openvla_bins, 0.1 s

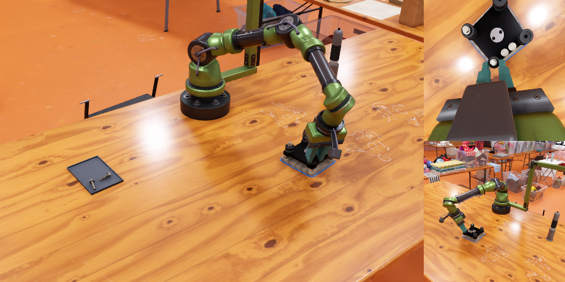R 279 39 1330, -10 60 80, 97 -12 21, 21. Camera 815, 1 -84 -54

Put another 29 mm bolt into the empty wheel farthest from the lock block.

128 128 128 128 128 128 56
